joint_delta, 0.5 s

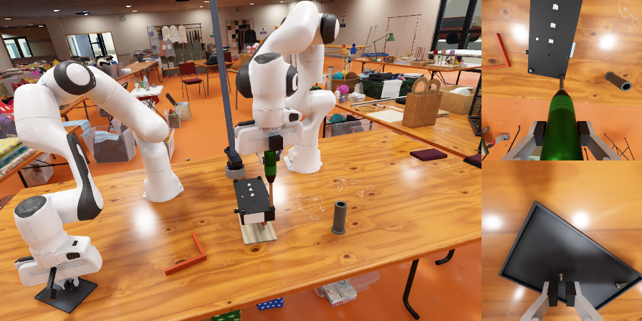R joints -67 37 33 127 -45 28 -177, 517 -620 23, -1 0 -100, -2 -100 0, 9. L joints 8 5 30 116 -3 60 45, 512 15 312, 0 0 -100, -9 100 0, 35. Camera 1190 -217 651, -88 19 -43, 24 97 -7

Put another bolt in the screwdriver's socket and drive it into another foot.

R507509491496491494506499 L501504500505497491502490
